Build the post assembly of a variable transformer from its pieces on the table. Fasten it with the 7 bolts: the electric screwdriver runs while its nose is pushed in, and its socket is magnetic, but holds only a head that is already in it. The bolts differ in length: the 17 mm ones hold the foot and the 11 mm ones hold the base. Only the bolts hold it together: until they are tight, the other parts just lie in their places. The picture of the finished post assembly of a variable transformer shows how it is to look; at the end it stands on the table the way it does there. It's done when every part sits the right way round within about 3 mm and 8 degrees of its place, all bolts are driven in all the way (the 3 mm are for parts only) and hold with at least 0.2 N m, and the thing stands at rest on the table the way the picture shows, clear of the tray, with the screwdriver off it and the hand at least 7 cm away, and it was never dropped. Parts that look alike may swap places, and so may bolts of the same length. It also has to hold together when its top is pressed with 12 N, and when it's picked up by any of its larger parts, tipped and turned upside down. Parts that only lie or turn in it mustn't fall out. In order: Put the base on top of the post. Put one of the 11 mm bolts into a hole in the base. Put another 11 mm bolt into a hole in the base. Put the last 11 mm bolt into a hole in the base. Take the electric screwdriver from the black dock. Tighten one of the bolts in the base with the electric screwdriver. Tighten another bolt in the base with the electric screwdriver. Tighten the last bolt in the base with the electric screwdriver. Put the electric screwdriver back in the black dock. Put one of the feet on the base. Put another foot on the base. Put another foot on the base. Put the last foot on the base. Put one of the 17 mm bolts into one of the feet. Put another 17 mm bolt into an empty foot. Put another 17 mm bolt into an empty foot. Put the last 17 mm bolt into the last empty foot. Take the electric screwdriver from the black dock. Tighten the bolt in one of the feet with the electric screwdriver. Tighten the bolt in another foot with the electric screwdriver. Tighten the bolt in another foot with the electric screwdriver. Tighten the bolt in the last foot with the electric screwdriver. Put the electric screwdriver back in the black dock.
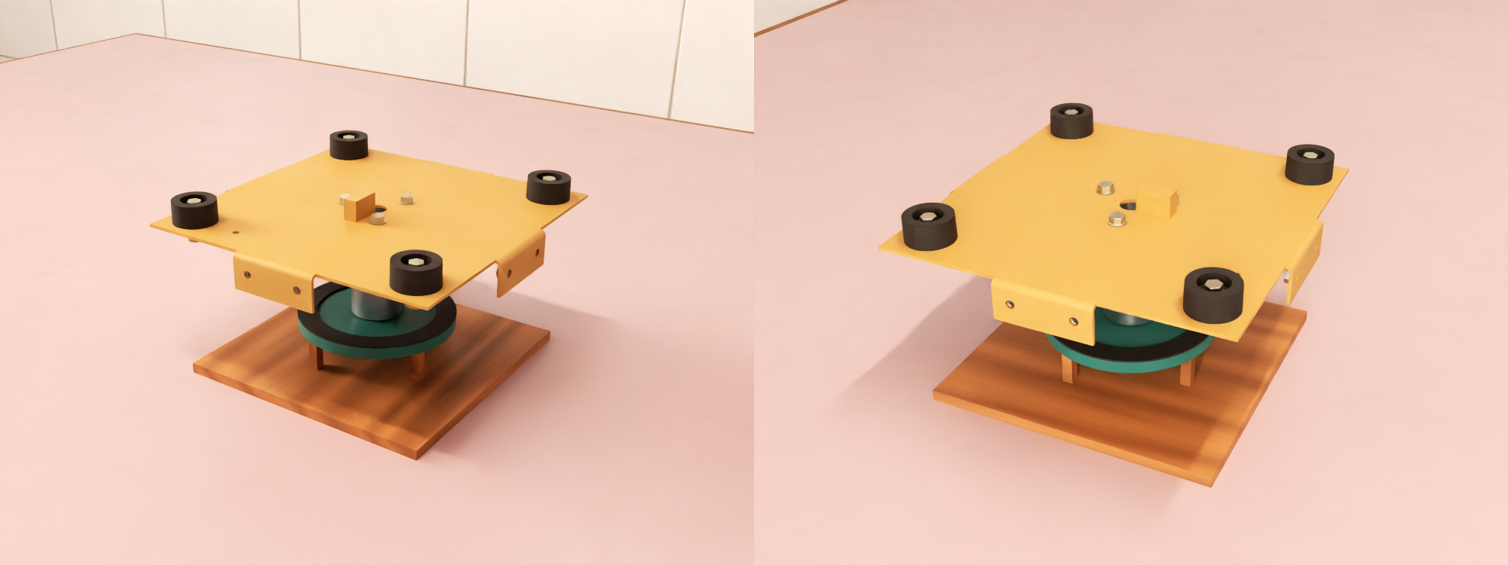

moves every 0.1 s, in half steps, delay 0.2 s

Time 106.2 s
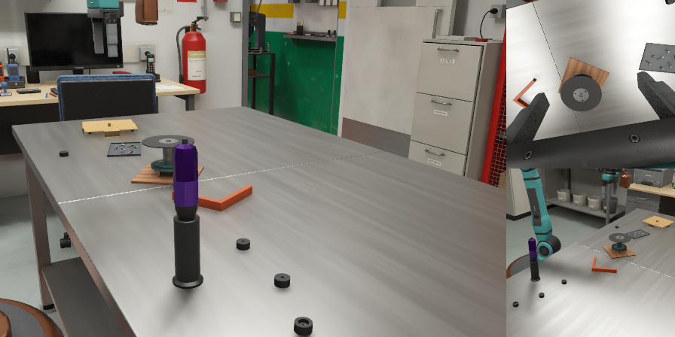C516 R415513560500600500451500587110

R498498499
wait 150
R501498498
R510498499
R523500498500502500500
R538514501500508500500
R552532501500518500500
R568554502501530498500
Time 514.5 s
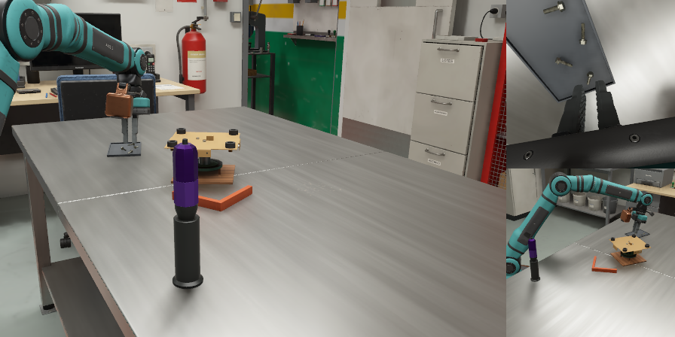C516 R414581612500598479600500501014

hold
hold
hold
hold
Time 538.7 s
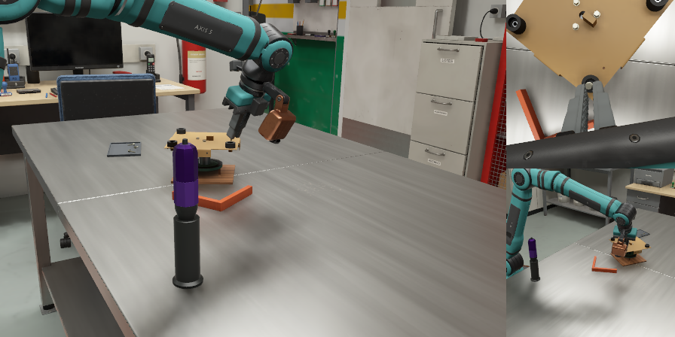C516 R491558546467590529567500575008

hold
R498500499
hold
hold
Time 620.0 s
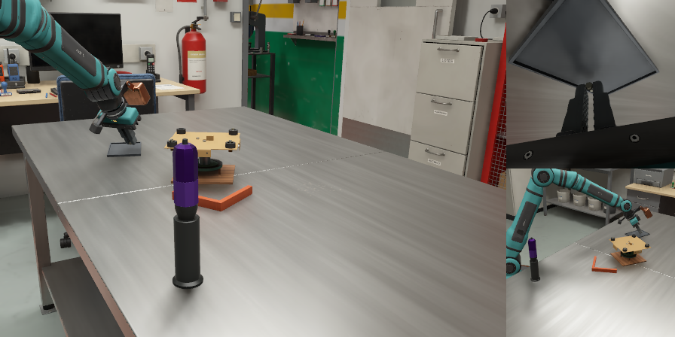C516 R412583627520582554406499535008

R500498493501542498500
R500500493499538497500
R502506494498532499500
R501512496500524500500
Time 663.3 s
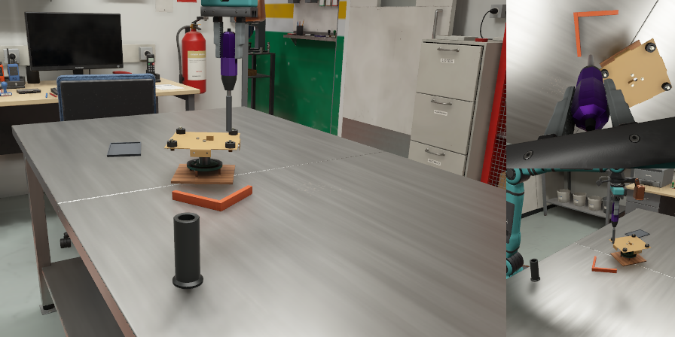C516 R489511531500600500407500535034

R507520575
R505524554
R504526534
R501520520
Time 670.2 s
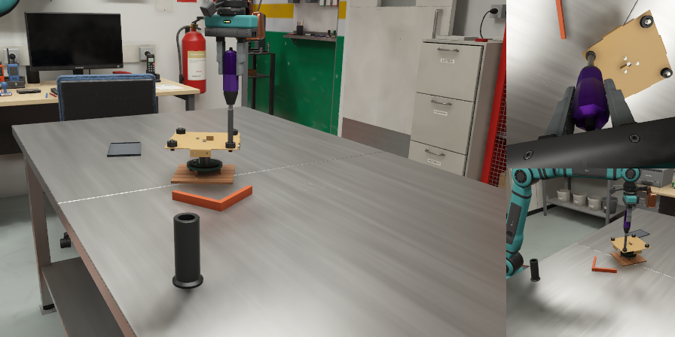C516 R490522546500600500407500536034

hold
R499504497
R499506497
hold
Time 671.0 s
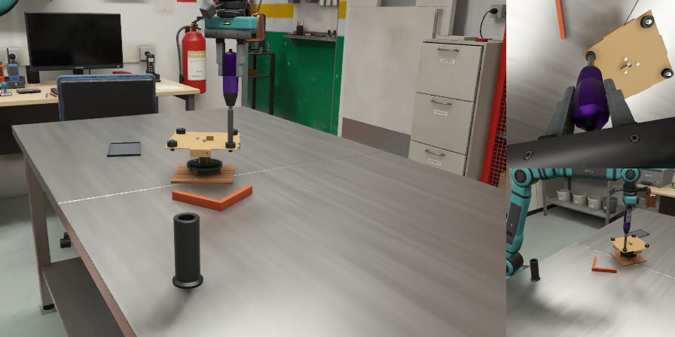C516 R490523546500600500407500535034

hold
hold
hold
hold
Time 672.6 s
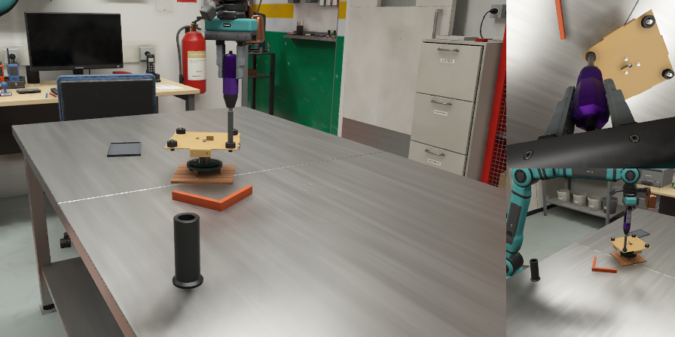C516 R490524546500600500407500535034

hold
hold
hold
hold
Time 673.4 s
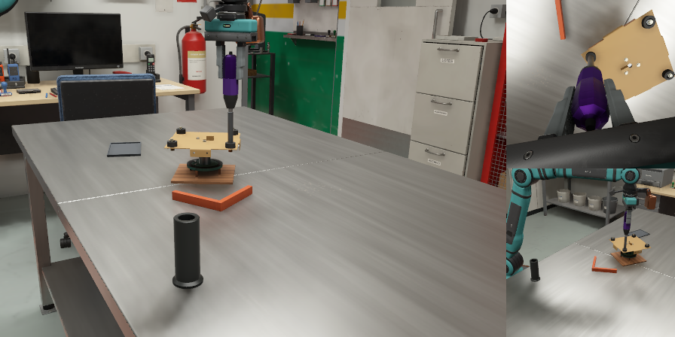C516 R490524546500600500406500535034

hold
hold
hold
hold
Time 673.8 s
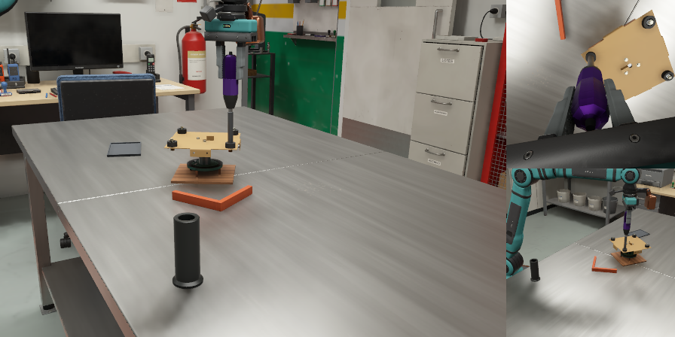C516 R490524546500600500406500535034

hold
hold
hold
hold
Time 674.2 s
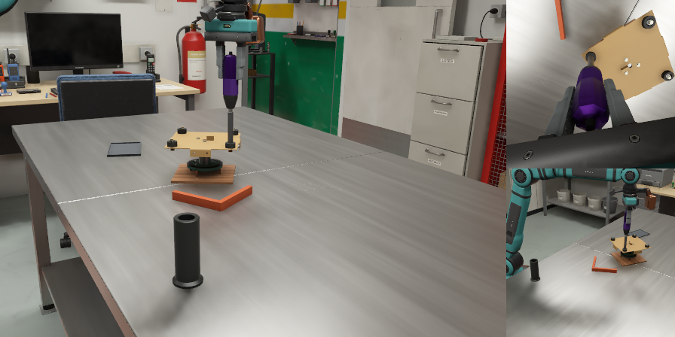C516 R490524546500600500406500535034

hold
R499500497
R499494497
R499488497
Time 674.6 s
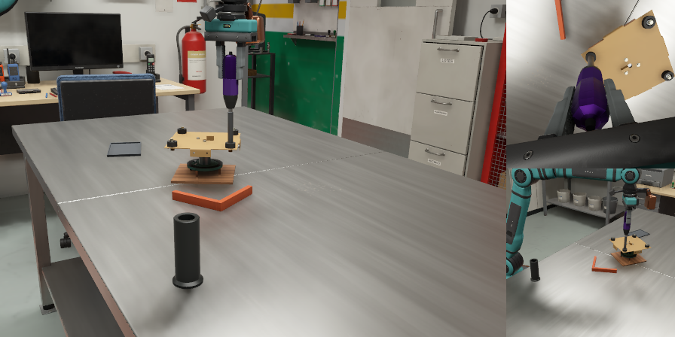C516 R490524546500600500407500535034

R498480499
R498470499
R494458498
R473452501
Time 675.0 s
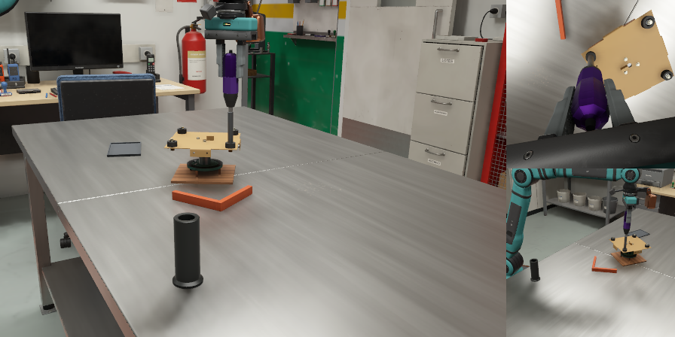C516 R490523546500600500407500535034

R446462502
R412476509
R390486510
R380492513
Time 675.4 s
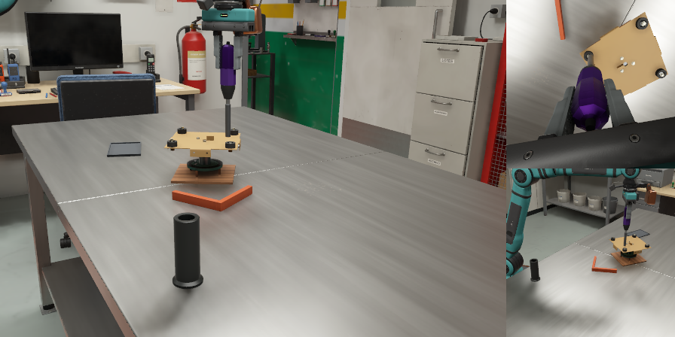C516 R487518547500600500407500536034

R379496515
R392498514
R408496511
R431496506
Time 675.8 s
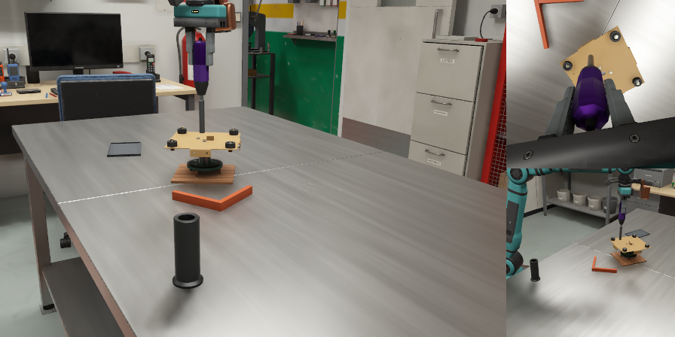C516 R470517549500600500406500535034

R449496504
R468496500
hold
hold
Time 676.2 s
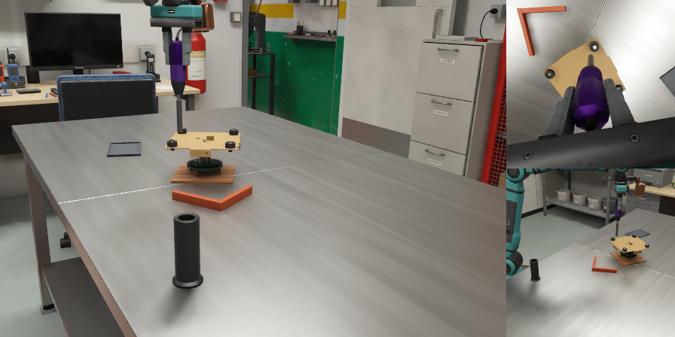C516 R458517551500600500407500535034

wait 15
R498496496
R496496492
R493498488
R493498486
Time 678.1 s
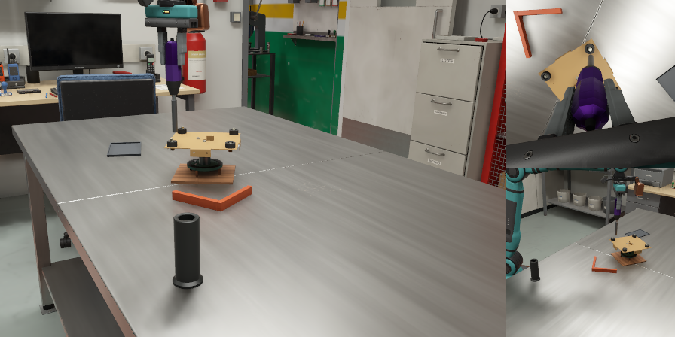C516 R456517551500600500407500536034

R493500486
R493502486
R493504486
R493506488
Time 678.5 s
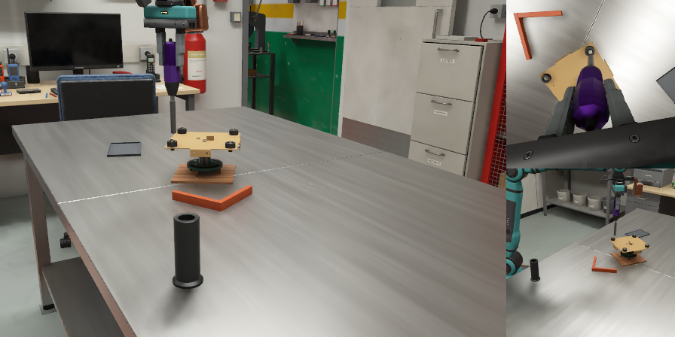C516 R455518550500600500407500536034

R496508492
hold
hold
hold
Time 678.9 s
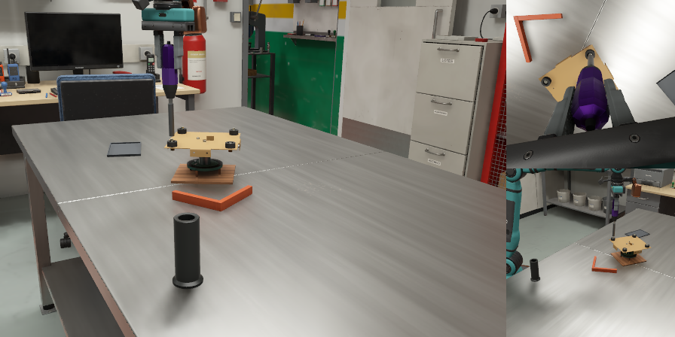C516 R454519548500600500407500536034

hold
R499496497
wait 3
R498498496
R499500494
R499502494
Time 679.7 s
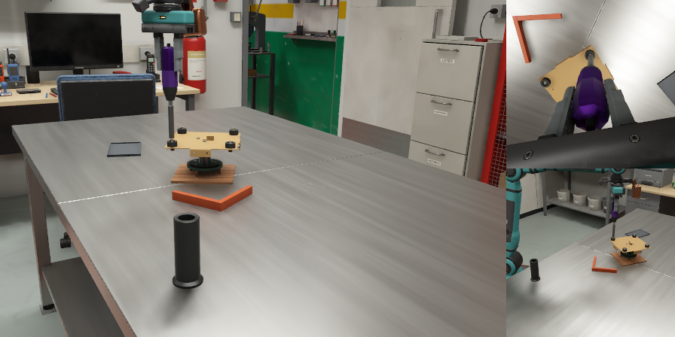C516 R454520548500600500407500536034

R498502496
hold
R498500499
R499498497
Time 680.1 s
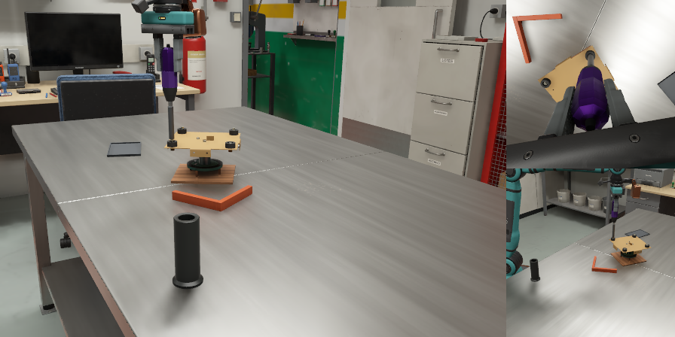C516 R454521548500600500407500536034

R502496497
hold
R503498495
hold
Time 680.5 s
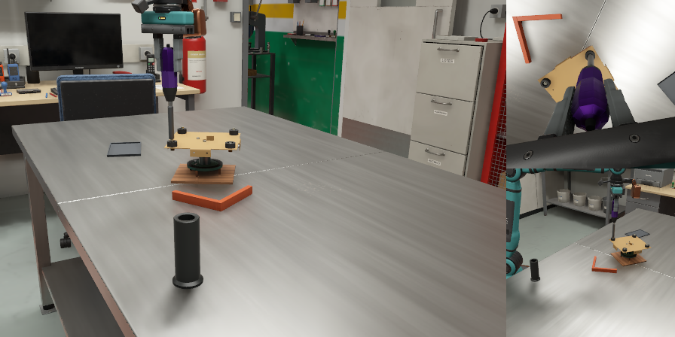C516 R454521548500600500407500536034

R503496492
R502496494
hold
hold
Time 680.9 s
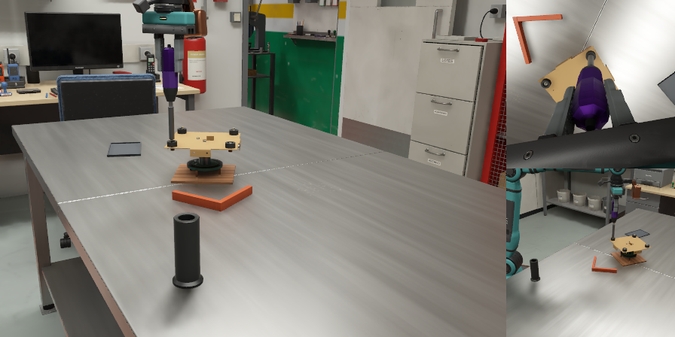C516 R454521548499600500407500536034

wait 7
R499498497
R499502497
R499504497
R498506499
R498506499
hold
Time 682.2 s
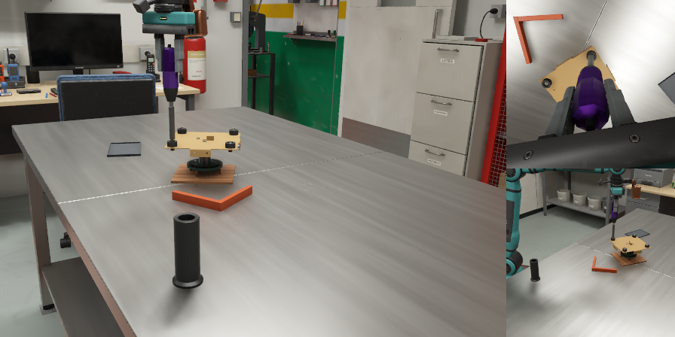C516 R455521547500600500407500536034

R499504497
R501506496
hold
R498504499
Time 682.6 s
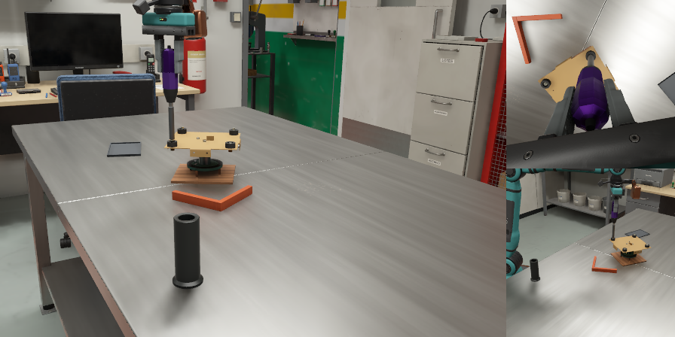C516 R454522548500600501406499535034

R499504497
hold
R499506497
hold
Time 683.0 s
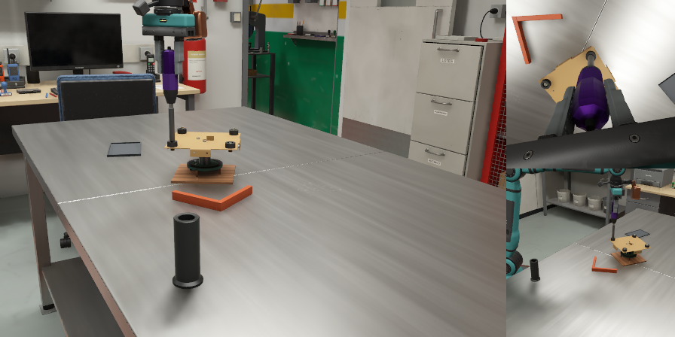C516 R454522547500600500407500536034

R499506497
hold
R499506497
R499506497
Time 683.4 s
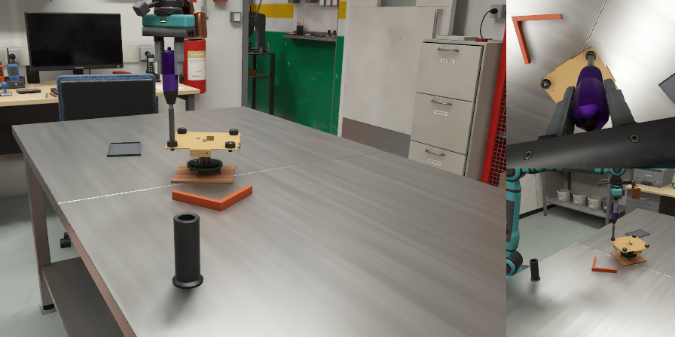C516 R454522547500600500407500536034

R499506497
R499506497
R499506497
R499506497
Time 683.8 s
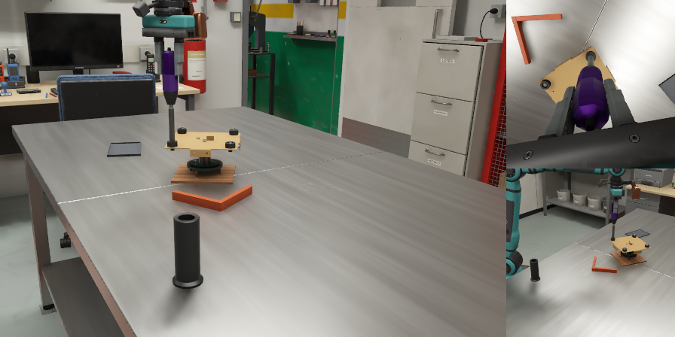C516 R454523547500600500407500535034

R499506497
R499506497
R499506497
R499508497
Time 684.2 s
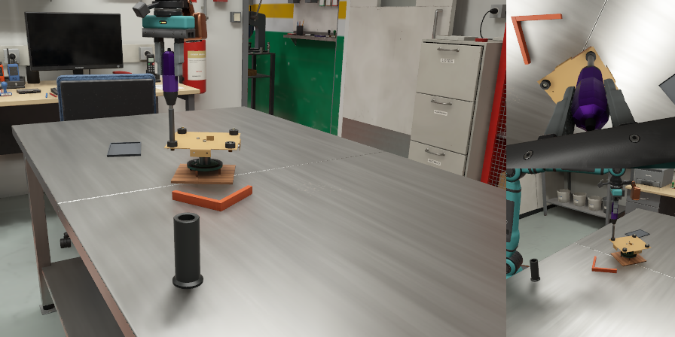C516 R454523547500600500407500535034

hold
R499506497
hold
R499506497
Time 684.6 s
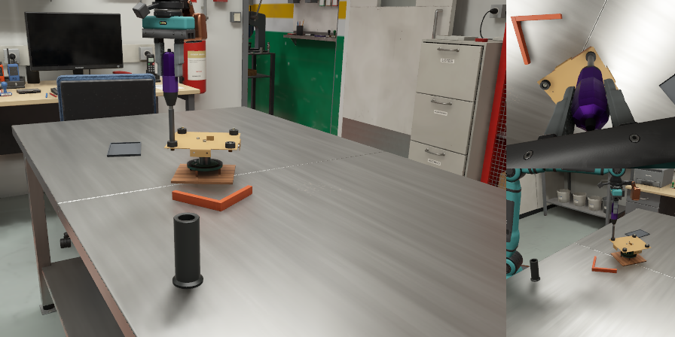C516 R454523547500600500407500535034

hold
R499506497
R499506497
hold
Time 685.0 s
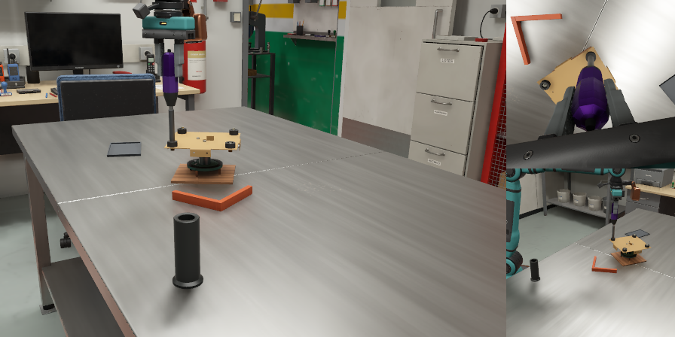C516 R454523547500600500407500535034

R499506497
R499506497
R499506497
R499506497
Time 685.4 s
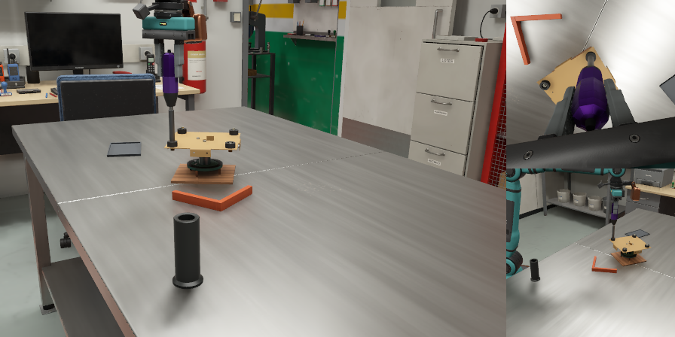C516 R454524547500600500407500535034

R499506497
R499506497
R499506497
R499506497
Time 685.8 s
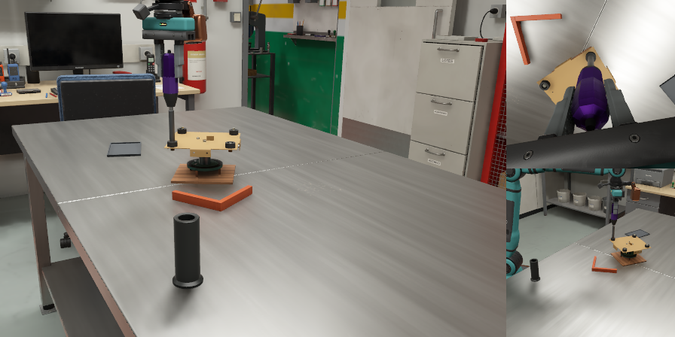C516 R454524547500600500407500535034

R499506497
hold
hold
R499506497
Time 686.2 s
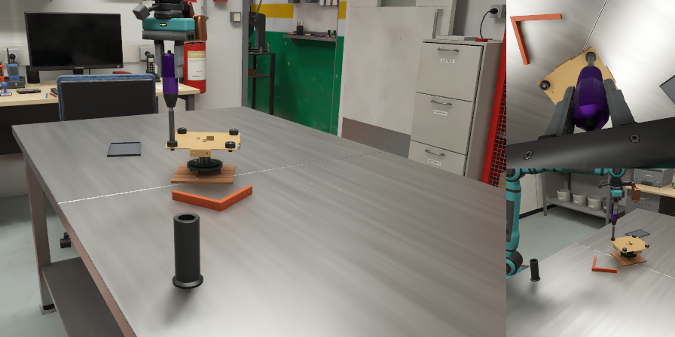C516 R454524547500600500406500535034

hold
hold
hold
hold
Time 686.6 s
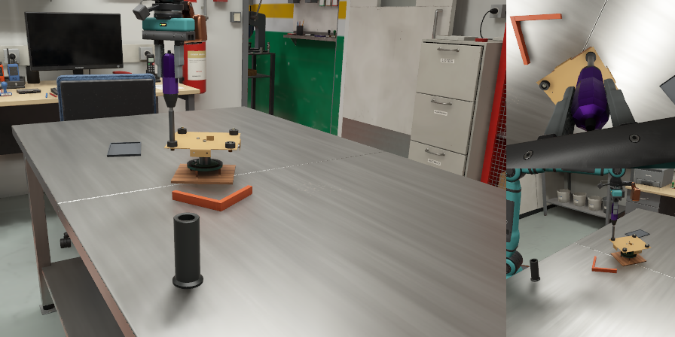C516 R454524547500600500406500535034

hold
hold
R499502497
R499496497
R499490497
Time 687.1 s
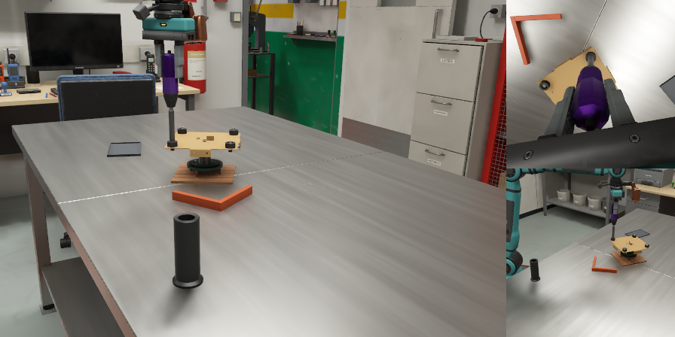C516 R454524547500600500406500535034

R501484496
R499474497
R498458499
R499448516
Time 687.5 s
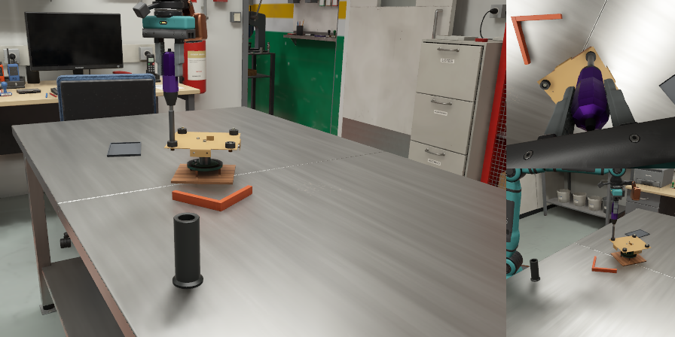C516 R455523547500600500406500535034

R500456546
R504474584
R507490615
R510498632
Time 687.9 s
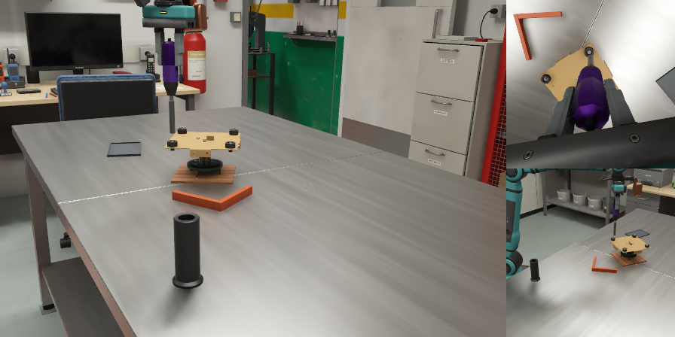C516 R454517551500600500407500536034

R509500636
R510500625
R507498608
R504498587
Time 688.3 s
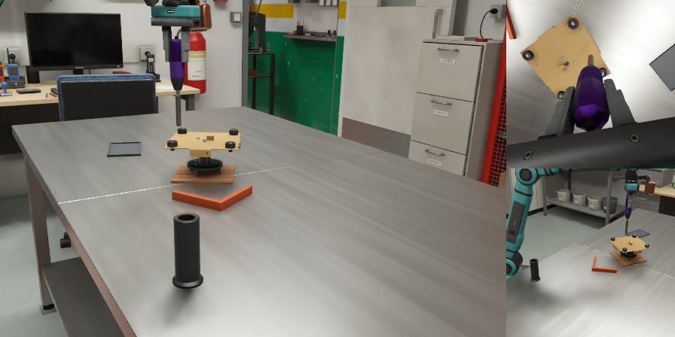C516 R456517571500600500407500536034

R503498564
R500498543
hold
hold
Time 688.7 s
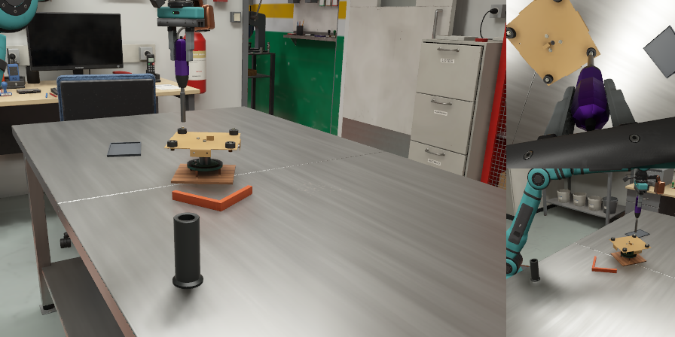C516 R457518584500600500407500536034

hold
hold
hold
hold
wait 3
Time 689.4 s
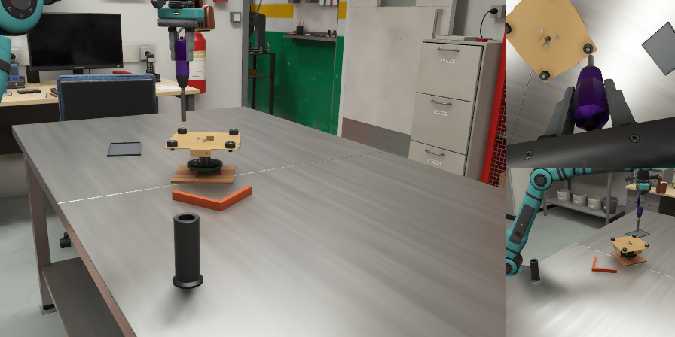C516 R457518587500600500407500536034

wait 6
R499494494
R498496492
R499496487
R498498484
R498498482
R498500482
R498500482
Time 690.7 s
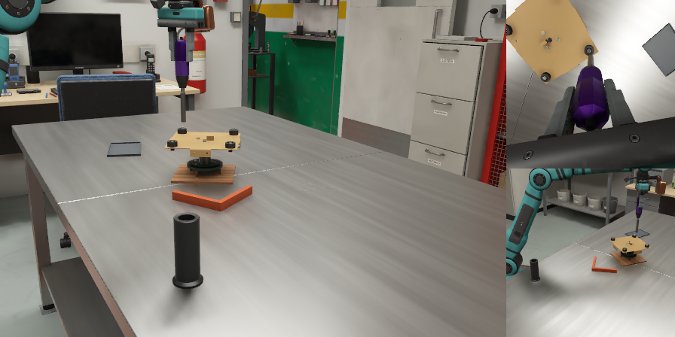C516 R457518585500600500407500536034

R498502484
R499506487
R499504490
hold
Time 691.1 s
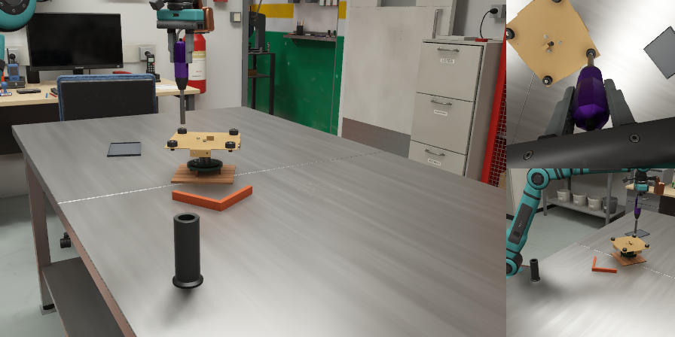C516 R457519583500600500407500536034

hold
R498496496
hold
hold
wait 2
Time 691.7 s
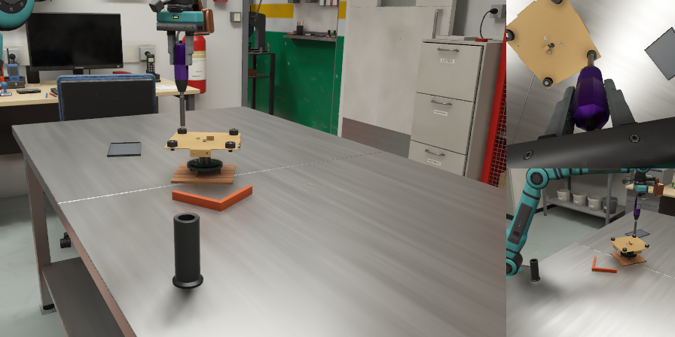C516 R457520582500600500407500536034

R499496497
R499498497
R499500497
R499502497
R499502497
hold
R498500499
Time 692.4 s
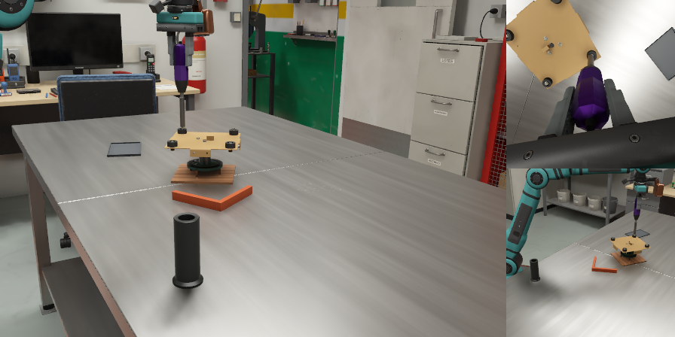C516 R457521582500600500407500536034

R498498499
R497496498
hold
R496496495
